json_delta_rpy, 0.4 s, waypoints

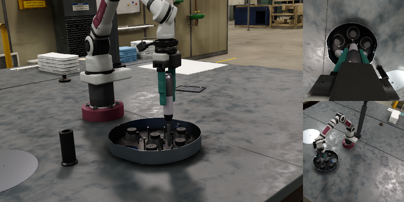R 454 -63 163, 0 0 -100, 21 -98 0, 35. Camera 1169 -741 435, -73 63 -27, 66 75 -5

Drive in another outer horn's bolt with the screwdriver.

{"arm": {"position": {"x": -0.3, "y": 1.3, "z": 2.1}, "rotation": {"roll": -0.3, "pitch": 0.0, "yaw": 0.0}, "grip": 0.00}}
